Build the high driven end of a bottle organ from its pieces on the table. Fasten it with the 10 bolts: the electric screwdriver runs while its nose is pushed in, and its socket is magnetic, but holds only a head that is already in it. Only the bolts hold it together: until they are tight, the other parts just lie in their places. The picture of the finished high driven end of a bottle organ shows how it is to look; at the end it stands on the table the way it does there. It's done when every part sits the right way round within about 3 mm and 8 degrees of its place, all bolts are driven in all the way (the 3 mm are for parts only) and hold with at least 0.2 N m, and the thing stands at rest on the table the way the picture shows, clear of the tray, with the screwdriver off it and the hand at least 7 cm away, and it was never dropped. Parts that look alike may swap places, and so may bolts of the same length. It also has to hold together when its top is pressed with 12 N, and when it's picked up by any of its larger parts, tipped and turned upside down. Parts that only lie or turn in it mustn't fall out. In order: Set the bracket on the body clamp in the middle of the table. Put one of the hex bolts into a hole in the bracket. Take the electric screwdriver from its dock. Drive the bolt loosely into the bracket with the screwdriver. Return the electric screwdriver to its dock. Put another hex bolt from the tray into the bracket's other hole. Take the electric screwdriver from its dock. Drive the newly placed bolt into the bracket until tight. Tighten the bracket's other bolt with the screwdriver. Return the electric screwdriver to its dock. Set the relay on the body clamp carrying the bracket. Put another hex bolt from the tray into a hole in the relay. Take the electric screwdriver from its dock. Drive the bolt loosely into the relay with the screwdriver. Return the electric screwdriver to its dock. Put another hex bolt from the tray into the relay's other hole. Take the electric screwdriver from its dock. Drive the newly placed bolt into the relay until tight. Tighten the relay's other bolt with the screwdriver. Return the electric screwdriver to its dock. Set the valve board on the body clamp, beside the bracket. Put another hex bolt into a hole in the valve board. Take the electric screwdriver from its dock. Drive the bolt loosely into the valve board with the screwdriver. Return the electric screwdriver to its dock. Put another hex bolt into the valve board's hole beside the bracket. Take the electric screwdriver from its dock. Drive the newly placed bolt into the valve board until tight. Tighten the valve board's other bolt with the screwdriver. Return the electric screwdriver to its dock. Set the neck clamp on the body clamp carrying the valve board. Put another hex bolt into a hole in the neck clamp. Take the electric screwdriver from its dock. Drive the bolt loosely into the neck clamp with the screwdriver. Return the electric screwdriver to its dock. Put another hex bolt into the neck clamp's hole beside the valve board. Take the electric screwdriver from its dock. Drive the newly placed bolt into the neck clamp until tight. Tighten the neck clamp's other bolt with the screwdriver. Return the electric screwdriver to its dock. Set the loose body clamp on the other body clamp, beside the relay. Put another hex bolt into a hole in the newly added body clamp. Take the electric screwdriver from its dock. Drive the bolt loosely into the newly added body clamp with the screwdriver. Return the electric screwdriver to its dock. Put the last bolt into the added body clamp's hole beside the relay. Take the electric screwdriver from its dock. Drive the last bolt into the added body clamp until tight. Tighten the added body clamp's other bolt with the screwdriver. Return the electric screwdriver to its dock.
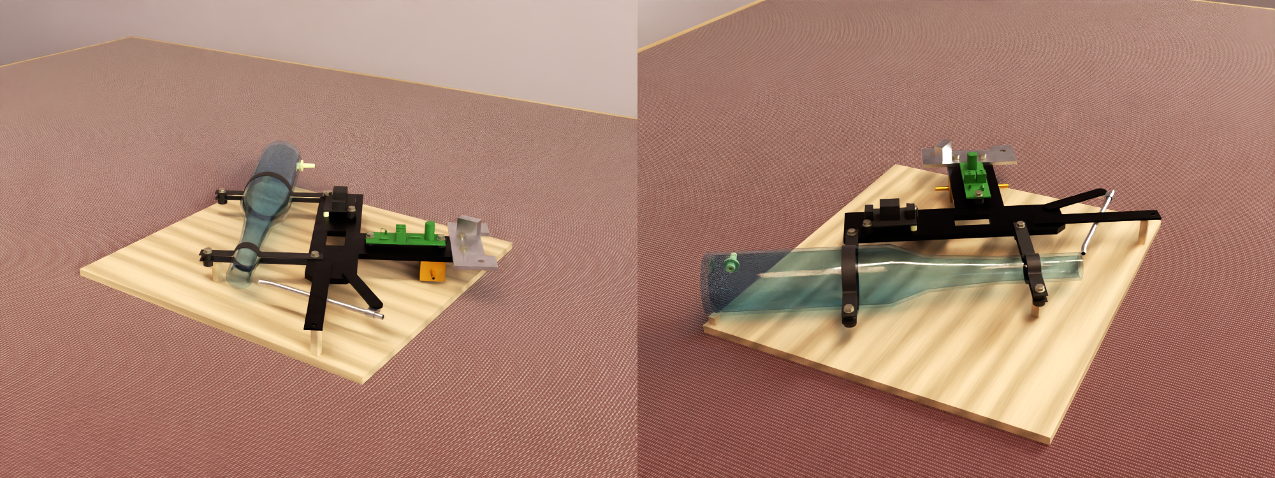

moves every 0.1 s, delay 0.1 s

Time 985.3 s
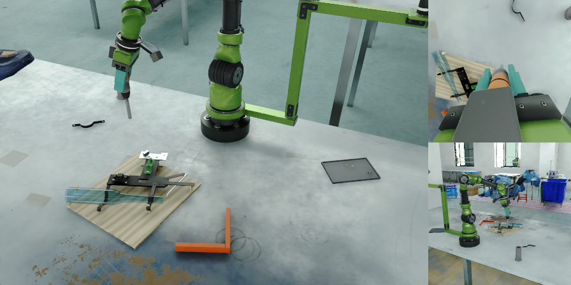C537 R435644505472596504512499599035e515567544

R514502451500493500500
R516504451500494500500
R516505450499494501500
R515505450499494500500
R514504451499494500500
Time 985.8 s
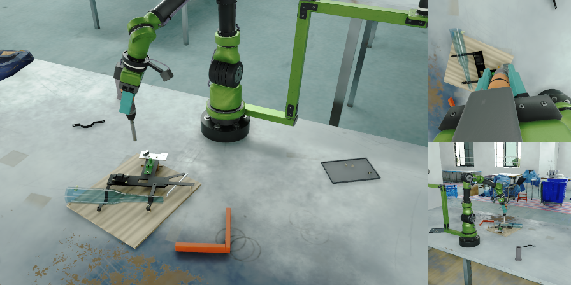C537 R443646479470596501501499600035e510567535

R515505453500493500500
R515507454500493501500
R514507453500494501500
R513507451499494500500
R512507451499494500500
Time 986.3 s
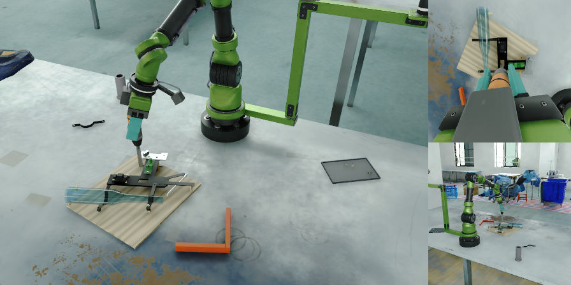C537 R451650453470595498489499599035e505568520

R511507454500494501500
R510505461500495501500
R508504470499496500500
R506503479499497500500
R504502487
